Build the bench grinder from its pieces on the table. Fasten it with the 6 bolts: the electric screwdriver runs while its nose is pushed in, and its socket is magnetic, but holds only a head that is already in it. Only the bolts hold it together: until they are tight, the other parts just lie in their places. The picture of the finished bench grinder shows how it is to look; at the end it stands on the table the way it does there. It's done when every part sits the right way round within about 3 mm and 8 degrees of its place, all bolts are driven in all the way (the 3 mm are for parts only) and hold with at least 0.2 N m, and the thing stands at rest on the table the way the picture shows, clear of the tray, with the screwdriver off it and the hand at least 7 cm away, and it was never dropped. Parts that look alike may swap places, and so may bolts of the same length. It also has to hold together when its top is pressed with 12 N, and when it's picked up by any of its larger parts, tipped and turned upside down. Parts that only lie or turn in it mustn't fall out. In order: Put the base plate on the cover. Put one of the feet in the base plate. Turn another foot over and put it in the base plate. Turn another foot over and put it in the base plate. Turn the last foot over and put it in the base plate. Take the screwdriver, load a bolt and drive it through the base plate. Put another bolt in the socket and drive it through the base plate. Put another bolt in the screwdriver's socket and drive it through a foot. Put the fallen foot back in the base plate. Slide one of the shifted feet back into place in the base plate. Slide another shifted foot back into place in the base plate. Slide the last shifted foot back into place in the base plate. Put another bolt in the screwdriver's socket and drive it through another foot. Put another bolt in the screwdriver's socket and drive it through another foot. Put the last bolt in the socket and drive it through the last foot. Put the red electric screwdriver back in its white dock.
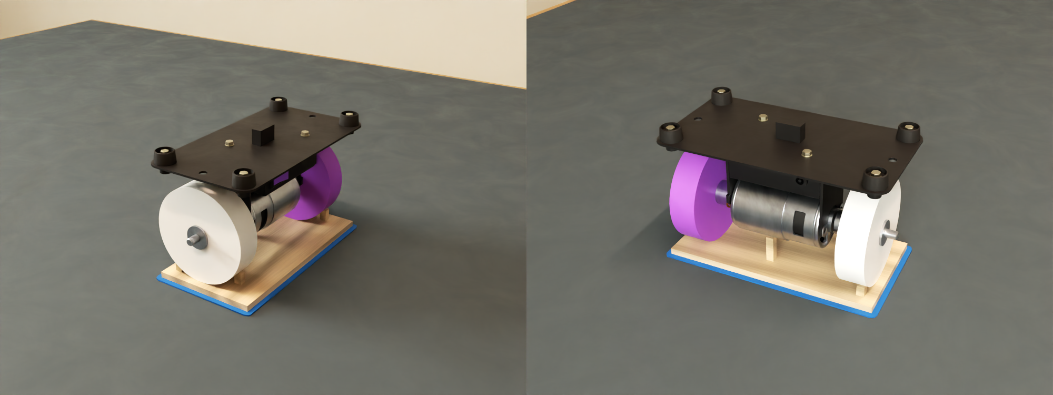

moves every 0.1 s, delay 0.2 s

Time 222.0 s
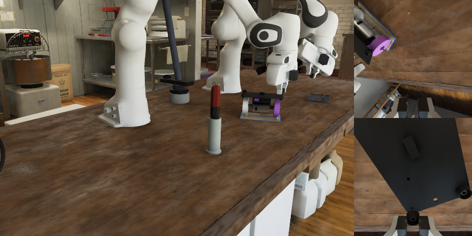C518 R599567545501600500566499575014e503448554 L640558581466586462588543521011e591437659

L513507515500528484500
L513506516500528485500
L513507517500528486500
L514507516501528487500
L514507516501529488500
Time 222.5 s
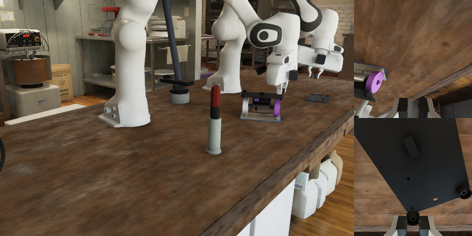C518 R599567545501600500566499575014e503448554 L647561590478594474595514471011e591436660

L513506517501530489500
L513507517501530490500
L513508516502529490500
L513508516502529491500
L513508516502530492500
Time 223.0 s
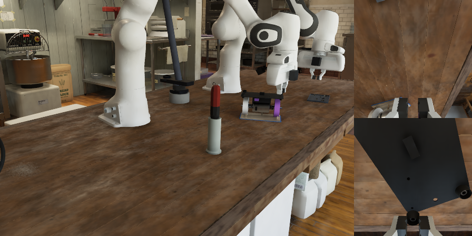C518 R599567545501600500566499575014e503448554 L654564598486598484570498429011e593437660

L514508517502530493500
L515509518502530494500
L515510518502530495500
L514512519502530496500
L514512518501530496500
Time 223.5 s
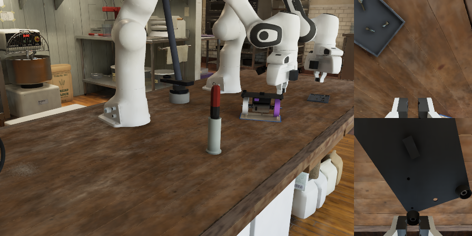C518 R599567545501600500566499575014e503448554 L663569608495600494514494401011e598439660

L515514518501529497500
L515516518502529497500
L515518519502528497500
L514521518501527498500e518511495
L512524515501524499500
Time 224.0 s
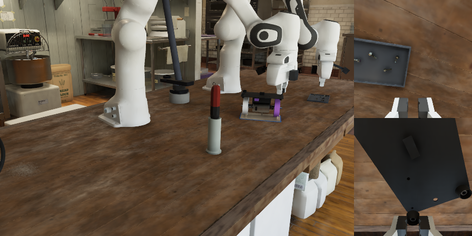C518 R599567545501600500566499575014e503448554 L671577618499600498459498409011e605442659

L507524509501519499500
L503522504500513499500
L501517501500507500500e515510500
L500512501500502500500
hold
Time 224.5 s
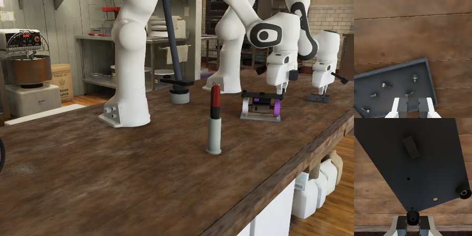C518 R599567545501600500566499575014e503448554 L675588623500600500430500429011e613447657

L499502500
hold
hold
hold
hold
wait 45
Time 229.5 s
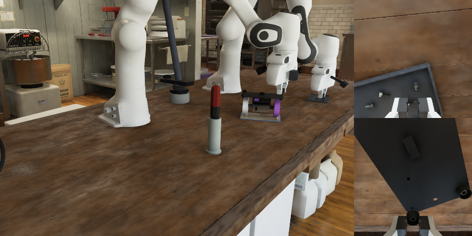C518 R599567545501600500566499575014e503448554 L675591623500600500429500430011e616449657

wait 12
L500501500
L499504499500499500500
L498506499
L498508499500499500500
L499507500
L499506500
L499503500e504502503
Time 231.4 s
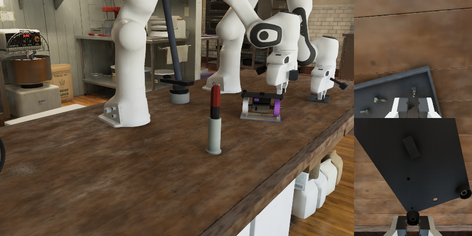C518 R599567545501600500566499575014e503448554 L674594623500600500430500429011e617450656

L499502500
hold
L500501499
L500501500
L500502500
hold
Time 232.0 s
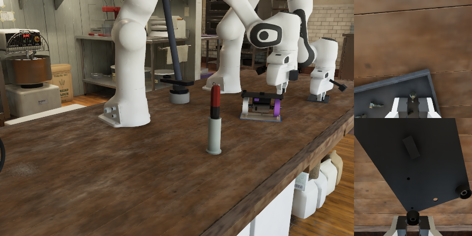C518 R599567545501600500566499575014e503448554 L674595623500600500430500429011e619452657

L500502500500500500497
hold
L500502500500500500497
hold
hold
hold
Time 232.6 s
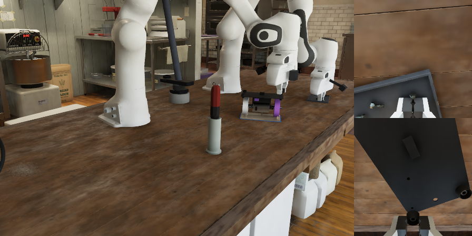C518 R599567545501600500566499575014e503448554 L674595623500600500430500429002e619452657

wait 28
R500502499
R501505498
R501507498
R501507499
R500505500
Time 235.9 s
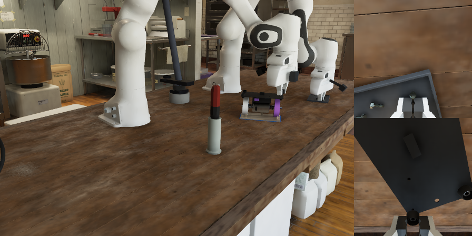C518 R599568545501600500566499575014e503448554 L674595623500600500430500429002e619452657

R500503500
R500502499
R500501499500500500514
R500500500500500500512
hold
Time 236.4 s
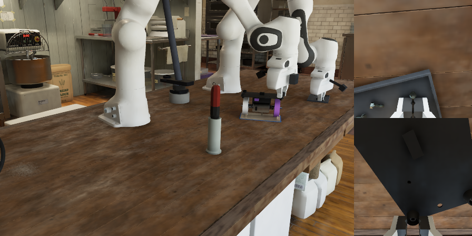C518 R599570544501600500566499575016e505450554 L674595623500600500430500429002e619452657

hold
hold
hold
hold
hold
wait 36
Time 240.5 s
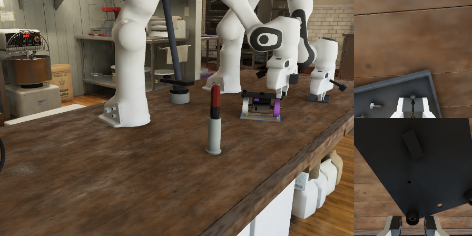C518 R599570544501600500566499575026e505450554 L674595623500600500430500429002e619452657

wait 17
R500497500
R500492500
R498481498500500500522
R495470495
R489463487500501500500
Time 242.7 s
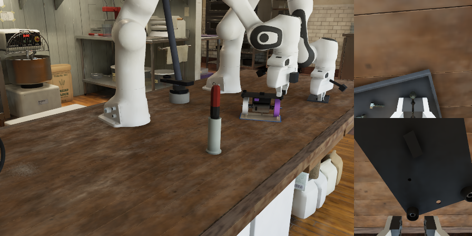C518 R599568544501600500566499575026e504449554 L674595623500600500430500429002e619452657

R479464477500502500500
R472467470501503500500
R468471467501503501500
R466475467500503501500 L499502500
R465478466500504501500
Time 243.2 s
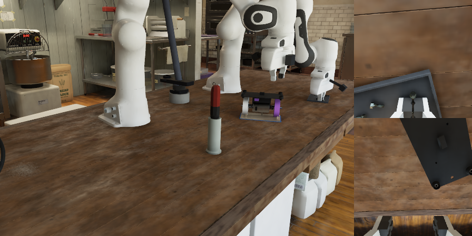C518 R589550534502600501568498574048e490439548 L674595623500600500430500429002e619452657

R465480466500504501500
R465482464500504501500
R464483463500504501500
R462485462500504501500
R462486462500504500500e462498487
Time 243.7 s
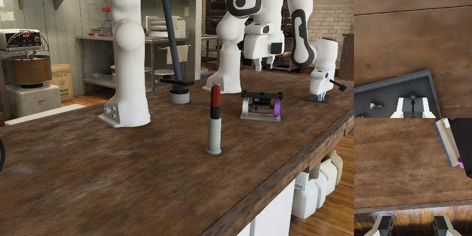C518 R571539516501600500572499569048e470432540 L674595623500600500430500429002e619452657

R462487462500504500500
R462488462500504501500
R461489462500504501500
R461491461500504501500
R461492460499503501500e472504497
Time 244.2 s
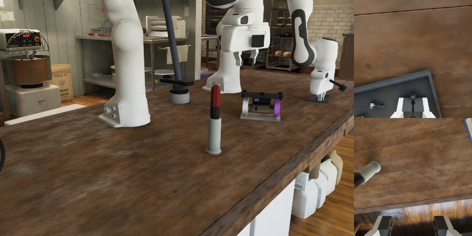C518 R551532496501600501577499564048e450431535 L674595623500600500430500429002e619452657

R462497461499503501500
R463503461500503500500
R470512467
R479520476500502500500
R489523488499501501500
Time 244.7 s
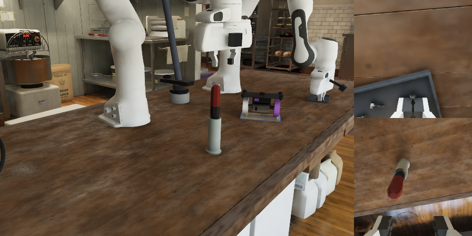C518 R530531476502600501580498560048e436433534 L674595623500600500430500429002e619452657

R496519495
R500511499
R501505500
hold
hold
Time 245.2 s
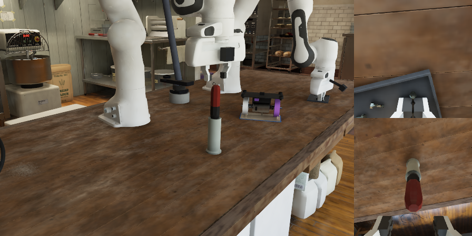C518 R526539471501600500581499559048e441433533 L674595623500600500430500429002e619452657

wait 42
R500502500
R499507500
R499513500
R499519501
R499522501500499500500
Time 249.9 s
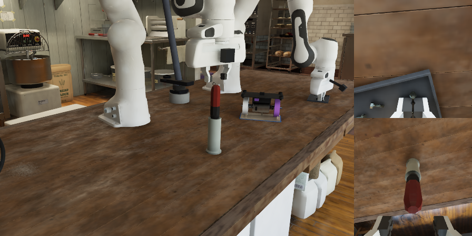C518 R526541471501600500581499559048e443432532 L674595623500600500430500429002e619452657

R499522501
R500519500
R501513500
R501508500
R500504500
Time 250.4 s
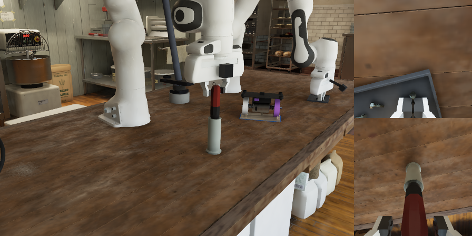C518 R526552471501600500580499559048e452432531 L674595623500600500430500429002e619452657

hold
hold
R500500499500500500460
R500500499500500500460
R500500500500500500460
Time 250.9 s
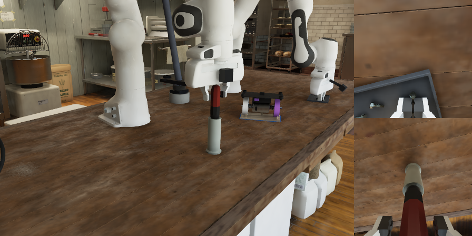C518 R526553471501600500580499559048e453432531 L674595623500600500430500429002e619452657

R500499500500500500471
hold
hold
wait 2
R500500500
hold
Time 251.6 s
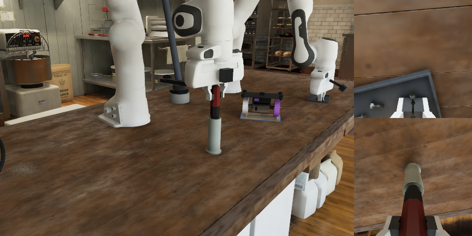C518 R526553471501600500580499559027e453432531 L674595623500600500430500429002e619452657

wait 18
R499499500 L499500500
R500496500 L500496500
R500492500 L500490500499498500500
R500484500 L499483499498491502500
R500473500e472501501 L497480498497482504500
R501461500 L495479496495475506500
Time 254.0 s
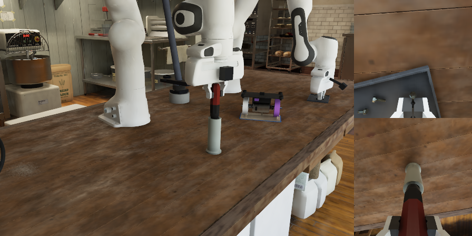C518 R526552471501600500580500559027e452432531 L674593623500600499431499427002e618451657

R500453500 L492480495495471507500
R500449500 L488482495495469508500
R501448502 L486485494496469510500
R509450509e479505504 L486488493497469511500
R516455517500501500500 L486489491498470511500
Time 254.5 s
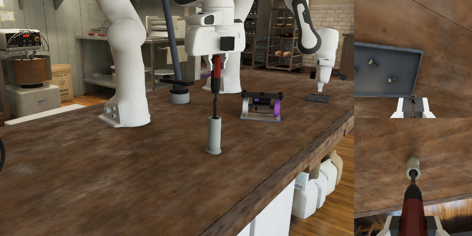C518 R526527471501600500580499559027e433434535 L669582621490599487482485403002e610443664

R523465528 L485490492498470512500
R528475536501501500500 L485491493498470513500
R531482541501501500500 L485493494499470514500
R532486541 L486494494500470515500
R532489541500501500500e514496499 L486495494501471516500
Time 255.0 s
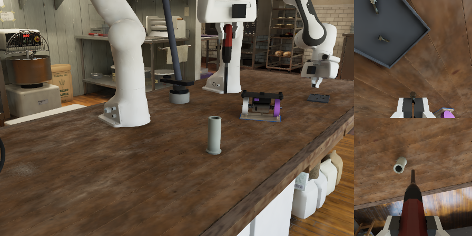C518 R536511484501600500582499558027e430435536 L661577617480595475536484408002e606441665

R532491541 L486495493501471517500
R531492542501501500500 L486495493502472517500
R531493543501502500500 L487495493503472518500
R531494543500502500500 L487495494503473519500
R531494543500502500500 L487495494504473519500
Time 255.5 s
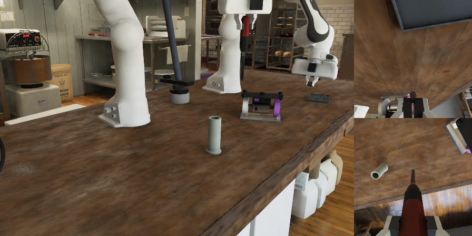C518 R553506506501600500583499555027e437433537 L653574613469588464581504441002e603439666

R532494543 L487496494505474520500
R532495543500501499500 L487497493505474521500
R533497543500502499500 L487497494505475522500
R533498542 L486497494506476523500
R533499542501502500500 L486497494507477523500
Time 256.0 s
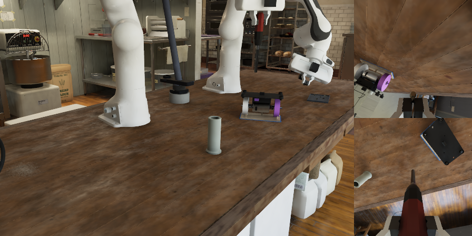C518 R570503529501600500585499553027e450431540 L646572609459578452591541489002e602439666

R533499541 L486497493507477523500
R532500541500502500500 L487497492507478524500
R532500541 L487497492508479525500
R532501541500501499500 L487497493509480526500
R532502541500501499500 L487497493509481526500
